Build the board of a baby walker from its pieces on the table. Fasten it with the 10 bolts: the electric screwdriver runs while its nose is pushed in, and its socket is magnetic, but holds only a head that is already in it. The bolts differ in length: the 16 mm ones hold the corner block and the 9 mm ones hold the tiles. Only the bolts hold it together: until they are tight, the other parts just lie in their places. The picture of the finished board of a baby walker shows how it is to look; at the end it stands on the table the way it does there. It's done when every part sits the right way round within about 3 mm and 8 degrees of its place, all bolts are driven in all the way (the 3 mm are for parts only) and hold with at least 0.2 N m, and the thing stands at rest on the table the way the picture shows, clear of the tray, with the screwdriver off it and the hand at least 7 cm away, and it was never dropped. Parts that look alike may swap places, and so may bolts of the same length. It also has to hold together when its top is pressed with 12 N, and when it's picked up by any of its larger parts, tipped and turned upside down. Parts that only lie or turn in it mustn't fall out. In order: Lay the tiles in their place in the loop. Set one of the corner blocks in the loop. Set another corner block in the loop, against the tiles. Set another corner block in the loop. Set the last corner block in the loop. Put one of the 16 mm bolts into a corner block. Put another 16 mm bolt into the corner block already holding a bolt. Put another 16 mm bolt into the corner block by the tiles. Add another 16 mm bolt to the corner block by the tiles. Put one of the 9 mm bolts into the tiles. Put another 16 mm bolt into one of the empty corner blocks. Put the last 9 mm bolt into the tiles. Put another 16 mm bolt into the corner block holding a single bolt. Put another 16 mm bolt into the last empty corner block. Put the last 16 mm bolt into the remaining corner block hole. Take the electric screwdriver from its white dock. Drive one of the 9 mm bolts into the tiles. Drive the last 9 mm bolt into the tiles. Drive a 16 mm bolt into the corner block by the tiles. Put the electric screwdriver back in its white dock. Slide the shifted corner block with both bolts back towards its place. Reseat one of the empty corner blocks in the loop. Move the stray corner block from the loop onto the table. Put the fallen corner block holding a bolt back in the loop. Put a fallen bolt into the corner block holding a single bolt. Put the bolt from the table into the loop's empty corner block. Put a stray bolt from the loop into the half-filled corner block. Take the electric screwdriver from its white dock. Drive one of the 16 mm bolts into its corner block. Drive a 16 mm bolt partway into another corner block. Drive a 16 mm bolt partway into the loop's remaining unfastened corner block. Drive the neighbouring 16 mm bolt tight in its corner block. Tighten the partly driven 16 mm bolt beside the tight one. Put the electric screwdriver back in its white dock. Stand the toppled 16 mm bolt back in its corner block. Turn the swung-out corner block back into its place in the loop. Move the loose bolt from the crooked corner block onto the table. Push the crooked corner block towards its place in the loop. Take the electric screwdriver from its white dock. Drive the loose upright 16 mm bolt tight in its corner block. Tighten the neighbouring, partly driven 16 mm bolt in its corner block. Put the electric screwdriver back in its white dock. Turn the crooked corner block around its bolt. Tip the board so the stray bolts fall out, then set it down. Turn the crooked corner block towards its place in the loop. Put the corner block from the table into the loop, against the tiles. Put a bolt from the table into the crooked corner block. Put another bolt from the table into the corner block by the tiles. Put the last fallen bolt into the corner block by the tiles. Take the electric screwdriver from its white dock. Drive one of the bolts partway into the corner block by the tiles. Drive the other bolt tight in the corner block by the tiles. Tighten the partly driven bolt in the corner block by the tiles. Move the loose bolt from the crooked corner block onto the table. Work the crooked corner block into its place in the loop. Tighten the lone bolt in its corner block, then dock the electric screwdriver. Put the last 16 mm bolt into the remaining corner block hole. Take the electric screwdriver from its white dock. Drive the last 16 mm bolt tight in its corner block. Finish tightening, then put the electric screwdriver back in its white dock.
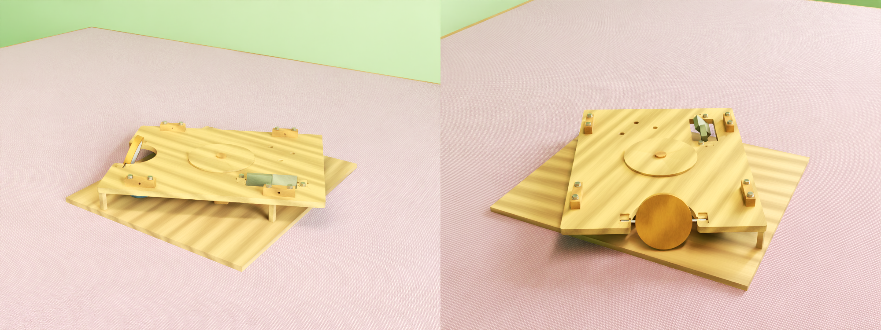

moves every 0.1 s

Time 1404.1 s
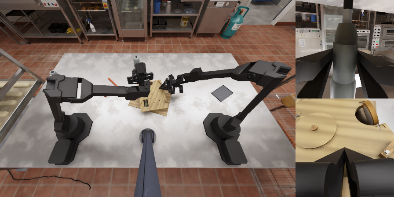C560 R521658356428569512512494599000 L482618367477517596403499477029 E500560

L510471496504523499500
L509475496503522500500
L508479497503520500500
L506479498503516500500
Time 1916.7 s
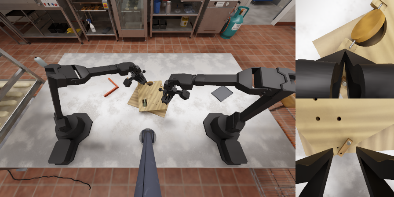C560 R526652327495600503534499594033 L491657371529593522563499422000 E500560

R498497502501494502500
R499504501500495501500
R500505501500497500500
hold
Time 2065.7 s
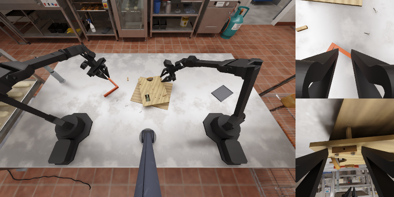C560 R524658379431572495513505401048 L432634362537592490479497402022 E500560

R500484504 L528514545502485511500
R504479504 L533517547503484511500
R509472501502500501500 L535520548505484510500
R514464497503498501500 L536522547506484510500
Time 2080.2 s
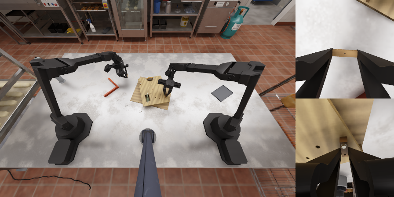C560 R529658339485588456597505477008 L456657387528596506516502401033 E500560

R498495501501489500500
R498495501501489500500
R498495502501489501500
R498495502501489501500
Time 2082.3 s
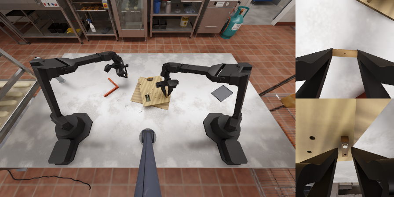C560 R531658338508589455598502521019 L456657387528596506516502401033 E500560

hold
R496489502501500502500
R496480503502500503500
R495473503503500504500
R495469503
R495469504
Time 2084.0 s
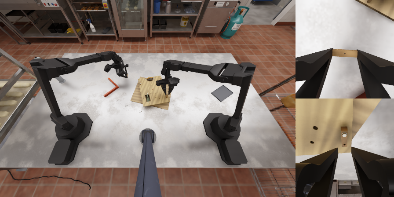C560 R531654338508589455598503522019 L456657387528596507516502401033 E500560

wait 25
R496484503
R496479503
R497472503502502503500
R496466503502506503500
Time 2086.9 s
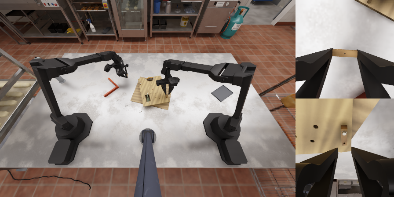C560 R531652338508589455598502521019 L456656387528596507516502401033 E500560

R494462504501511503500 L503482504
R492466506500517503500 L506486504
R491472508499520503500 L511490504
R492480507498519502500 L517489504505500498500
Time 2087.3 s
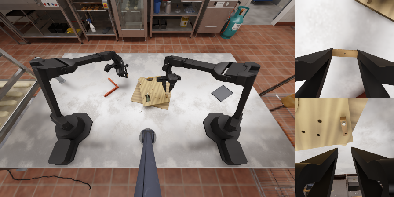C560 R530646339502588452600501506019 L456656387528596507517502401033 E500560

R493487506498516501500 L522487504506500498500
R494492504497513500500 L524487503506500497500
R494496503497513500500 L526486502506500497500
R494497505496515499500 L535482502507499496500
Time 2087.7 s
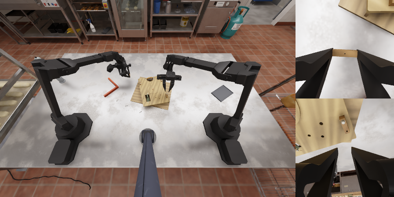C560 R529645339496586448599498489019 L462655387529595511517506402033 E500560

R494497507495519499500 L547477501509499494500
R494496508494522498500 L557473497510500493500
R493494509494523498500 L563470493511501492500
R493493509493523498500 L563469490510500491500
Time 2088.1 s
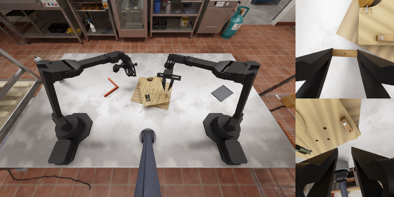C560 R528645342487583445594494467019 L477650386534592518519512403033 E500560

R493493509493523498503 L561468488510500490500
R493493510492523498500 L559467486509500489500
R493494510492523498500 L557467484509501489500
R494494510491522498500 L556466482508501488500
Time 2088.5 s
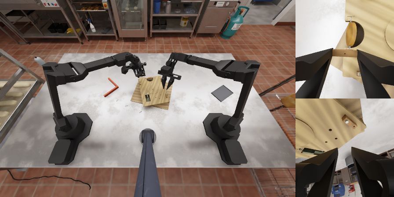C560 R526644344476579443582486445019 L495643381542587526521518404033 E500560

R494494510491522497500 L554466480507501488500
R495493511490522497500 L548468480506501489500
R495493511490522497500 L540471482505501490500
R495492512490522498500 L530475487504500492500
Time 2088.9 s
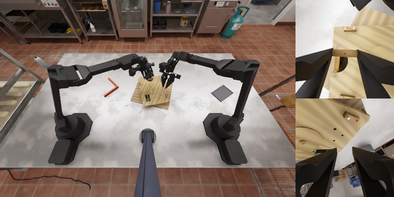C560 R524643348465574442566475429022 L510636374550581529522521405033 E500560

R495492512489522498500 L521479492504500494500
R495492512489522498500 L513482497
R495491513488521498500 L508485500503500496500
R495491514488521498500
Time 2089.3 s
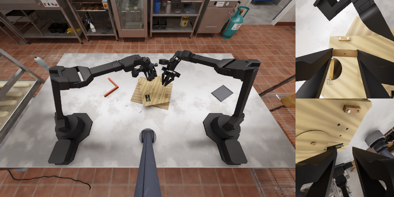C560 R523641351454568443546464419022 L514634371553579531522522405033 E500560

R495490514488521498500
R496489516488521498500
R497490516487521498500
R498490517487520498500
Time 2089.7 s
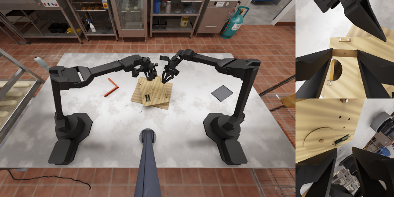C560 R522639356444562446525450417022 L514634371553579531523522405033 E500560

R499489518486520498500
R499489517486520498500
R498488518486520499500
R498488518486520499500
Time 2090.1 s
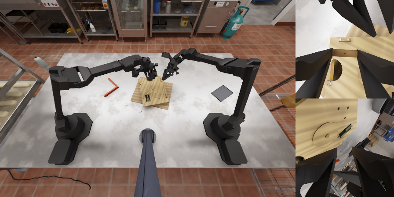C560 R522637361435556449505437423022 L514634371553579531523522405033 E500560

R499489518485519499500
R500489518485519499500
R501489519484519500500
R501489519485518500500
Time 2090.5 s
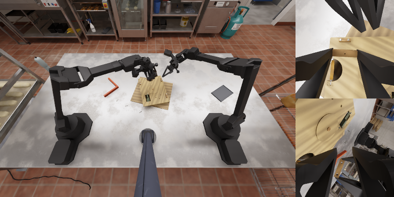C560 R522635366426550455488424436022 L514634371553579531523522405033 E500560

R502489519485517500500
R501490518486516500500
R501490517486515501500
R499491515487514501500
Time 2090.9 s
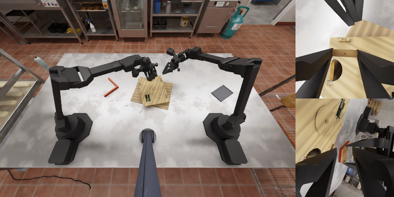C560 R523633372419544461477415453022 L514634371553579531523522405033 E500560

R497493513488513501500
R492495509490511501500
R487498504492508501500
R484500499495505501500
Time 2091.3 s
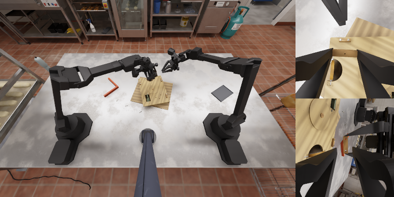C560 R521633375415539466472410467022 L514634371553579531523522405033 E500560

R483501495
R487500495
hold
hold
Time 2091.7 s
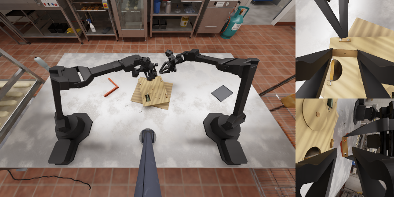C560 R517634373414539466471409469022 L514634371553579531523522405033 E500560

hold
hold
hold
hold
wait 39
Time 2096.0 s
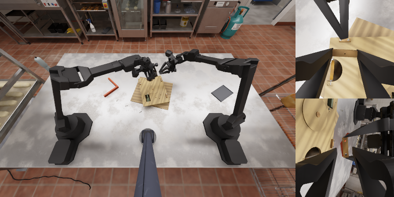C560 R517634373414539466471409469022 L515634371553579531523522405033 E500560

R499495501500501502503
R496496500
R493497498500501502496
R490498497
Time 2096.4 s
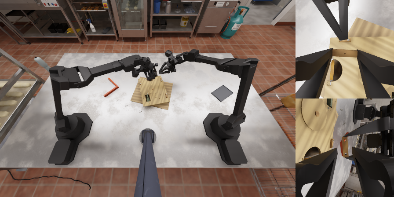C560 R517635373414538467472409470021 L515634371553579531523522405033 E500560

R487499495
R487499494
R488499495
hold
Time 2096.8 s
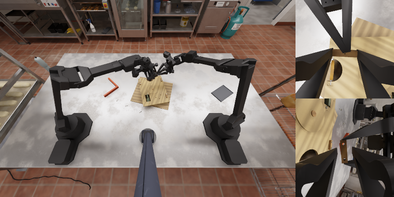C560 R513636372414538466472409470021 L515634371553579531523522405033 E500560

hold
R497496500501501501500
R498496500501501501479
hold
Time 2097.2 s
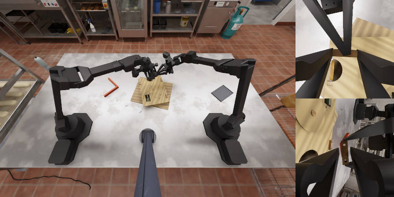C560 R513636372414538467472409469012 L515634371553579531523522405033 E500560

hold
hold
hold
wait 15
R499493500 L503487501501500497514
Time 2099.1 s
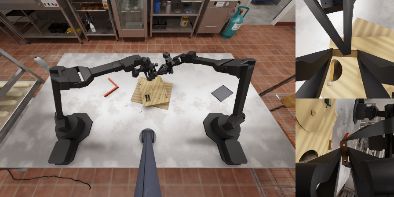C560 R512636372414538467472409469008 L515634371553579531523522405033 E500560

R499490501501500502500 L502485501502500497513
R499487501502500502500 L501483500
L501482501
L500481500
L496476499
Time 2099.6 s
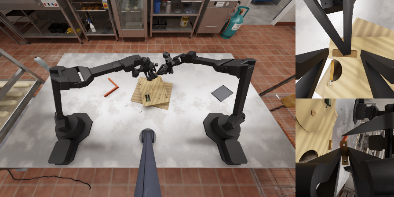C560 R512636372414538467472409469008 L515634371553579531523522405046 E500560

L490470498502499497500
L480463498501497497500
R500485502 L470459501500495498500
R505480504503500503500 L457464506497491500500
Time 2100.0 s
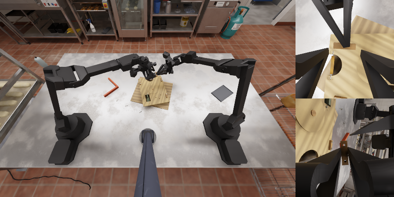C560 R513636372414538467472409469008 L510631370552580531524521405046 E500560

R511476505505499502500 L446472511495488502500
R513476502509496501500 L439479514493485503500
R510476498514492501500 L437484514493484503500
R502481490517487500500 L437487511493483503500
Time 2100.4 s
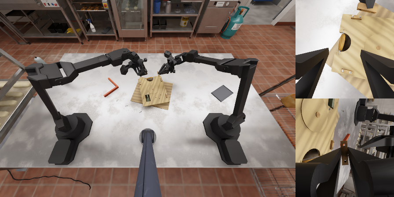C560 R516635372415540466472411465008 L493629373543585530537514408046 E500560

R494486485519484499500 L437489507492483504500
R489489481520483498500 L438490504492483504500
R486494479521483498500 L438491502492483504500
R486501480520483498500 L438491499492483504500
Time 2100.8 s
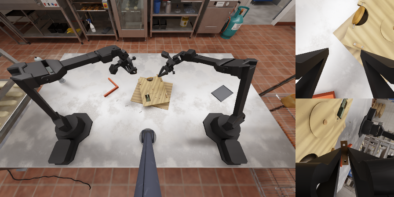C560 R514638366424550459477419446008 L473631375531591527553507415046 E500560

R487506483519483498500 L437492496492483504500
R488505485518483498500 L437493492492482504500
R489505486518483498500 L439495489492482504500
R490505486517482498500 L444495488493484504500
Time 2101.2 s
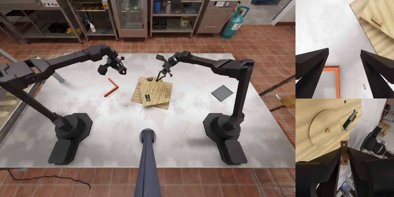C560 R511642360434561455486432428008 L454633373520595522569502427046 E500560

R490504486517482499500 L453495488494487503500
R491504486517482499500 L465494490496490502500
R491504486517482499500 L476493492498493501500
R491503487517482499500 L487491495
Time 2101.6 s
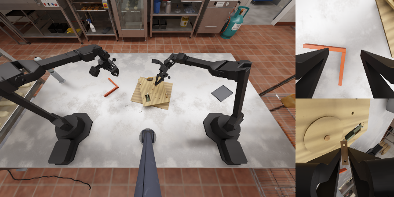C560 R509646354445570454501446416008 L441634370514598516577500436046 E500560

R491501488517481500500 L493490498502498499500
R491500489517481500500
R491500490517481500500
R491500491517482500500
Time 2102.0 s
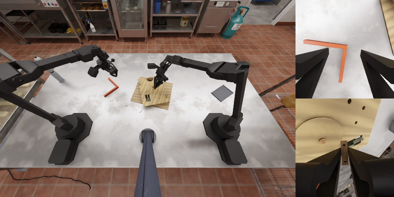C560 R508649350457579456519460410008 L440635369513598516578500437046 E500560

R491500492516481500500
R491499493516481501500
R490498493516481501500
R491498494516481501500
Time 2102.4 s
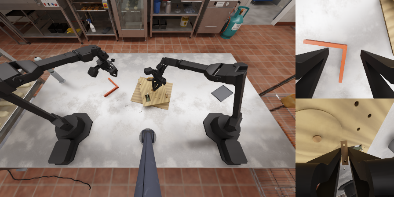C560 R506651346467586461538474411008 L440635369513598516578500437046 E500560

R490497494516481501500
R490496494516480501500
R489496495516480501500
R489495495515480501500
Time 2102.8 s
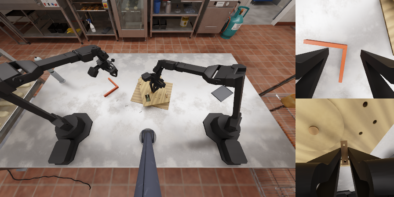C560 R504653343476592468557487419008 L439635369513598516578500437046 E500560

R489494495515480501500
R489494495515480500500
R488493495515480500500
R487492495515480501500
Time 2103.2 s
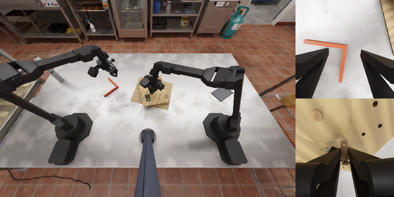C560 R502653341483596477574497433008 L439635369513598516578500437046 E500560

R487491495515480501500
R487490496515480501500
R487489497515480501500
R486488497515480501500
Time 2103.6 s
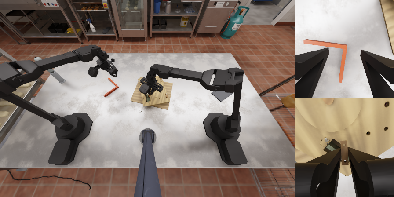C560 R500654339489599488587504452008 L439635369513598516578500437046 E500560

R485487497514480501500
R484486496514480501500
R484486496514480501500
R484486495515480501500
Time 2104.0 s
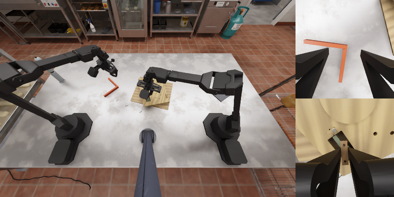C560 R497652337492600500596508473008 L439635369513598516578500437046 E500560

R484485495515480501500
R483484496514480501500
R482482496514481501500
R483481496513482501500
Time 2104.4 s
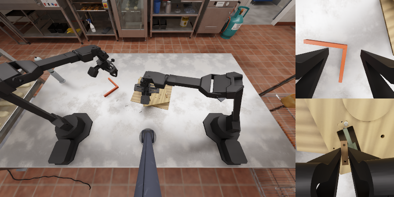C560 R493651335493599512600508497008 L439635369513598516578500437046 E500560

R484484495512483500500
R486489494511484500500
R489495494510486499500
R490503495509488500500
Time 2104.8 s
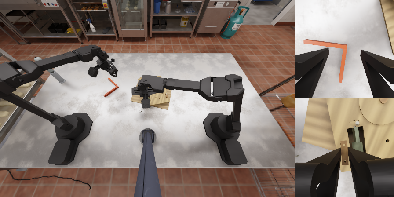C560 R490649333492597522599505515008 L439635369513598516578500437046 E500560

R492510496507491500500
R495513498
R497511500
R498506501
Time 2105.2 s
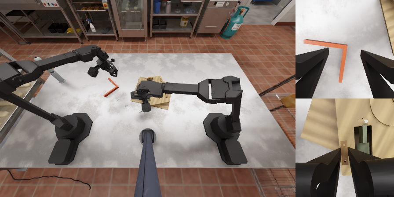C560 R488653331491596527597503523008 L439635369513598516578500437046 E500560

R499501501
R499498501
hold
hold
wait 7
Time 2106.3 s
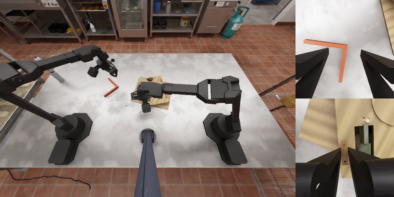C560 R488655331491596527597503523008 L439635369513598516578500437046 E500560

hold
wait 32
R499496501
R500498502
R500500502
